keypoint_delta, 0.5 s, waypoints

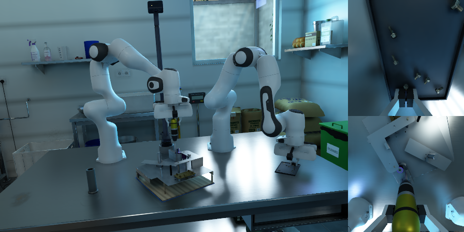R -20 308 1305, 0 100 -3, -99 -1 -10, 34. L 603 556 1277, 0 100 -1, -79 0 61, 3. Camera 572, -1 20 98, 100 6 0

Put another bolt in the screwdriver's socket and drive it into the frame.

R499506500491500499511500501 L500500500497500503504500497
